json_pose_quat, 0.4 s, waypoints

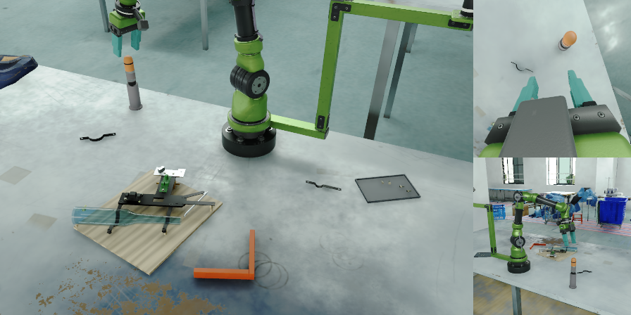R 33 -395 258, -8 -26 -96, -96 28 0, 57. Camera 1054 430 787, -73 -33 -60, -41 91 0
{"arm": {"position": [0.033, -0.395, 0.258], "rotation": [0.111, 0.595, -0.791, 0.083], "gripper": 0.057}}

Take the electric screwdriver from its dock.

{"arm": {"position": [-0.033, -0.431, 0.245], "rotation": [0.114, 0.667, -0.729, 0.103], "gripper": 0.060}}
